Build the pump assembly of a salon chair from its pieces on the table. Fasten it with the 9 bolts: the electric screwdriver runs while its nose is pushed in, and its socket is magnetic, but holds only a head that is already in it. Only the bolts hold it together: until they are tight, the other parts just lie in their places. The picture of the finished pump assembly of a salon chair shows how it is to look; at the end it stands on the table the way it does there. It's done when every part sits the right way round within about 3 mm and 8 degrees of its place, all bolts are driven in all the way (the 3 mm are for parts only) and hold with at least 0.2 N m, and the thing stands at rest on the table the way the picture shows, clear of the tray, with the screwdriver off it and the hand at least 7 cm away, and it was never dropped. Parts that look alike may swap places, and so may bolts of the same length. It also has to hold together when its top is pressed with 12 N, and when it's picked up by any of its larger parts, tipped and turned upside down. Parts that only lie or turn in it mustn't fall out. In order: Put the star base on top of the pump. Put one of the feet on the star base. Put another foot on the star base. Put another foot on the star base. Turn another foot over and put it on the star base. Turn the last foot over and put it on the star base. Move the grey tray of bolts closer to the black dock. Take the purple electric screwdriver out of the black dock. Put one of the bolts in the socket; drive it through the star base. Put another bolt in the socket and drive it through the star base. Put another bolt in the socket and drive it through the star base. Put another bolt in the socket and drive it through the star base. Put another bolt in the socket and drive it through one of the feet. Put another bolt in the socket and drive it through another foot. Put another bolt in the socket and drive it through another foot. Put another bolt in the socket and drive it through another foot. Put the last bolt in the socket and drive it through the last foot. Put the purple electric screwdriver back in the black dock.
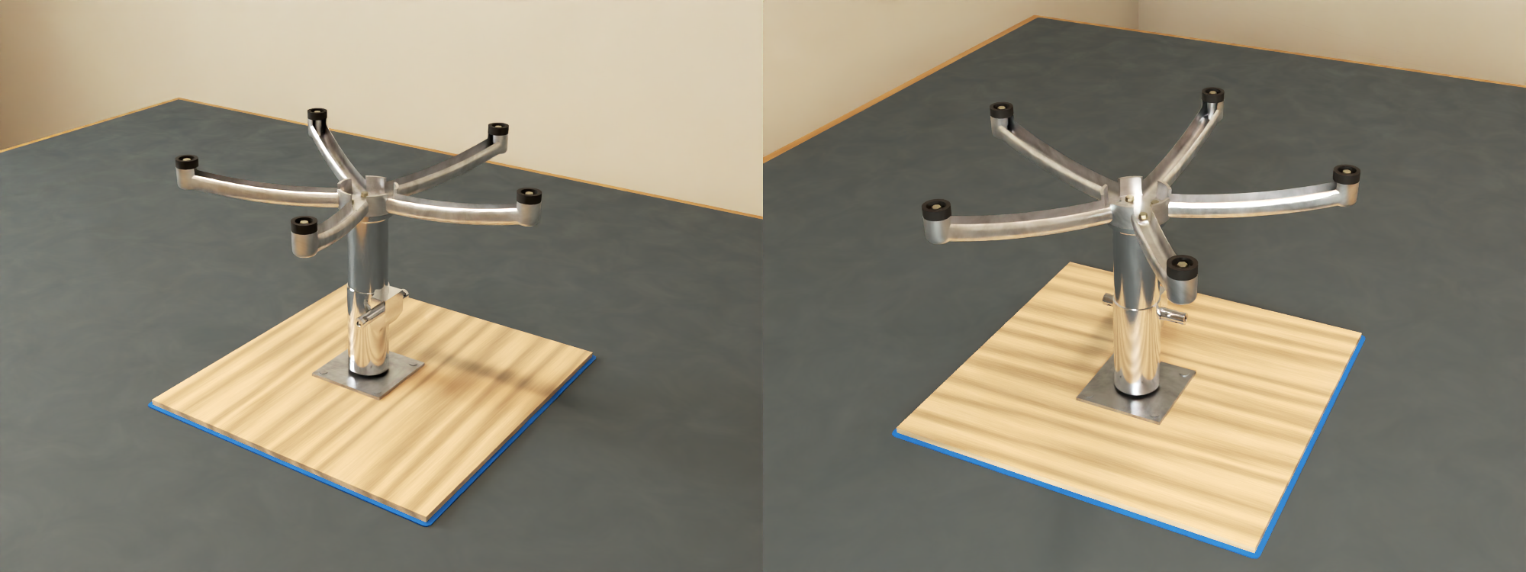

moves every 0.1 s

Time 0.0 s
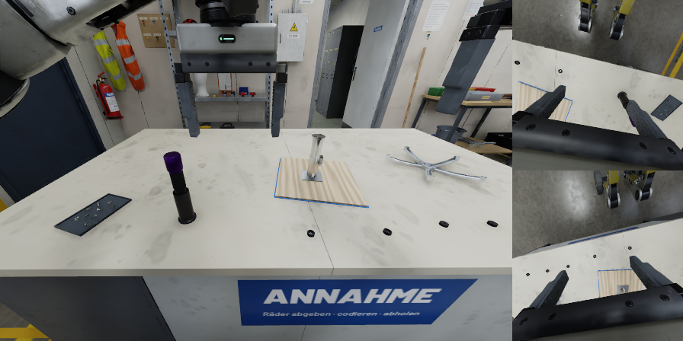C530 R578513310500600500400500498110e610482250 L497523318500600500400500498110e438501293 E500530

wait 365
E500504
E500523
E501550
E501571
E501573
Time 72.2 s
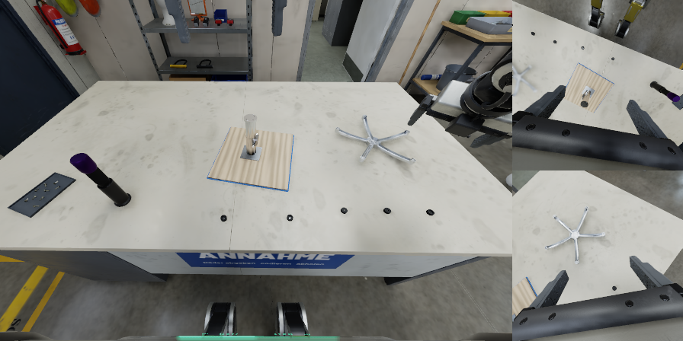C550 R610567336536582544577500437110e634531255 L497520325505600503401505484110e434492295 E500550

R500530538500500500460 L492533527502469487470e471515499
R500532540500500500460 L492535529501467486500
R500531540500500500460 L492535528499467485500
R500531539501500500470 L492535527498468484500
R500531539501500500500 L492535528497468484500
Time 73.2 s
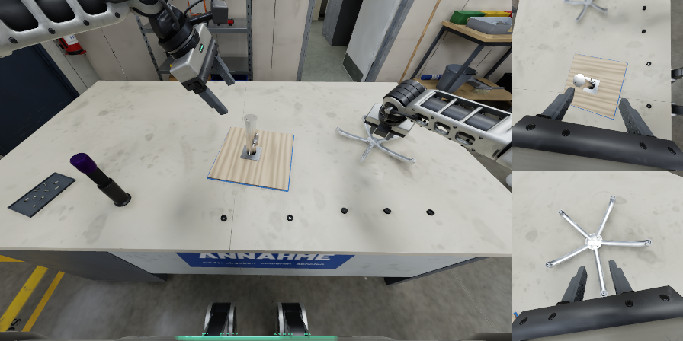C550 R610602376536582543577500436040e614547284 L489559356547585523494528404080e410517294 E500550

R500523504 L492534526489473480500
R500518501 L492533525488475480500
R499511500 L496530524489479483500
L502527520492485488500
L510524515495491492500
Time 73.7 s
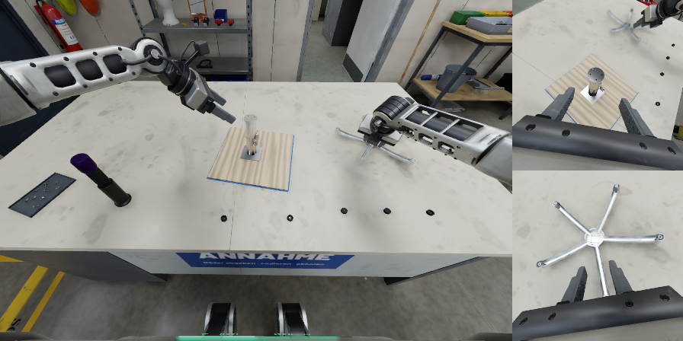C550 R610610377536582544577500436040e612550285 L486576369562572530540503409080e409532294 E500550

R501500500 L514521511
L514517508
L510512505
L506507503
L503503501
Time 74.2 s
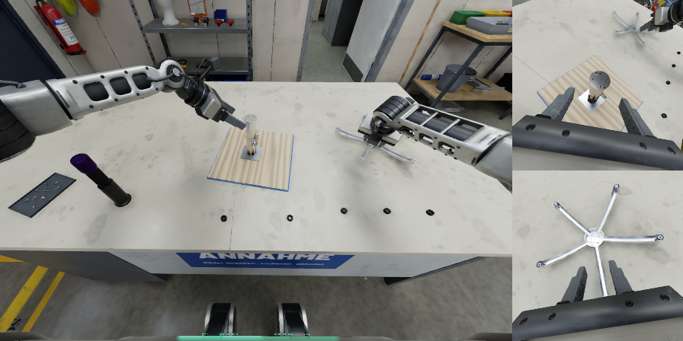C550 R610610377536582544577500436040e612550285 L492584373564571531543500410080e415537298 E500550

hold
hold
hold
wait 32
R500501501 L501501501
R504508504 L506508504
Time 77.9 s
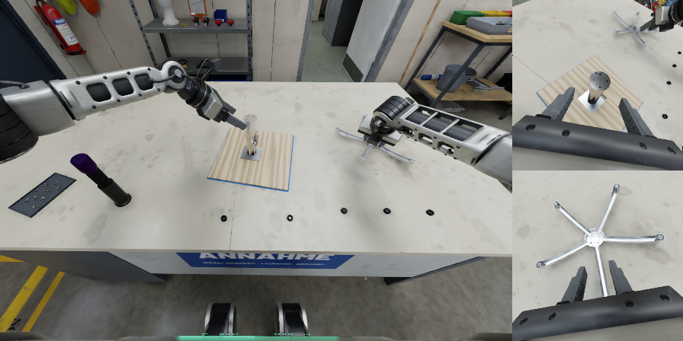C550 R610610377536582544577500436040e612550286 L493585374564571531543500410080e416537298 E500550

R508517509 L513516506
R509523512 L518521508
R510523512 L519522509
R509520510 L518520509
R507517508 L516518508
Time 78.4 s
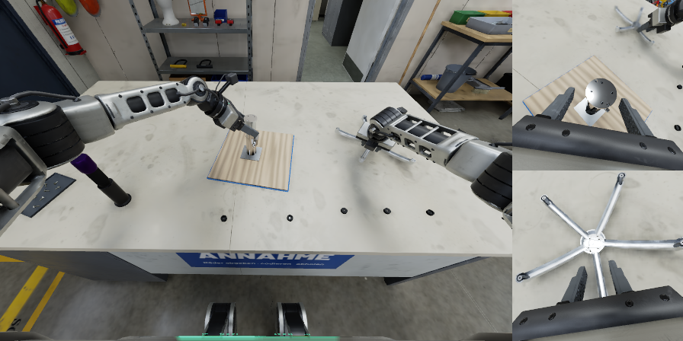C550 R615622383536582544577500436040e604555290 L502596378564571530543500410080e426543302 E500550

R506513507 L513514506
R504509506 L509509504
R502505503 L504504502
hold
hold
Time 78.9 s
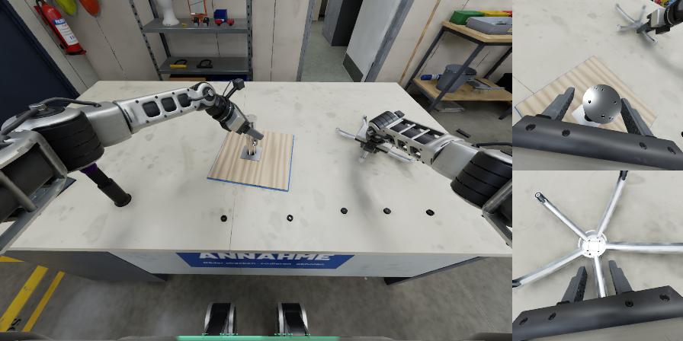C550 R617626385536582544577500436040e599557293 L505600379564571531543500410080e432546303 E500550

R500500500500500500460 L500500500500500500460
L500500500500500500460
L501500500500500500460
L500500500500500500460
L500500500
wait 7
L500494500
